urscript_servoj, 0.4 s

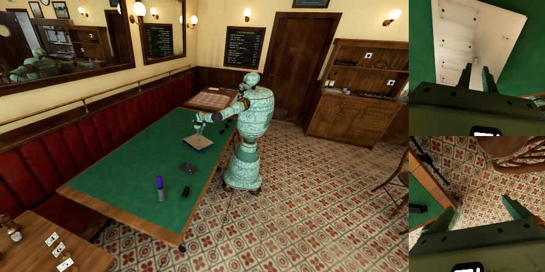R joints 63 78 -56 80 -131 107 146, 437 -569 190, 0 0 -100, 0 -100 0, 110. L joints 68 83 -83 110 103 -84 -138, 377 441 108, 0 0 -100, -20 -98 0, 24. Torso joints 328. Base. Camera -513 1632 996, 49 -70 -52, -80 -59 4
servoj([1.0915, 1.3572, -0.9790, 1.3956, -2.2847, 1.8755, 2.5469]) # right
rq_move(0) # right
servoj([1.1792, 1.4453, -1.4409, 1.9239, 1.7891, -1.4621, -2.4090]) # left
rq_move(199) # left
set_torso([0.328])
set_base([0.000, 0.000, 0.0000])

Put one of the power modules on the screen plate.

servoj([1.0869, 1.3529, -0.9804, 1.3899, -2.2833, 1.8690, 2.5487]) # right
servoj([1.2472, 1.3396, -1.4967, 1.9905, 1.7676, -1.5266, -2.1789]) # left
rq_move(166) # left
set_torso([0.331])
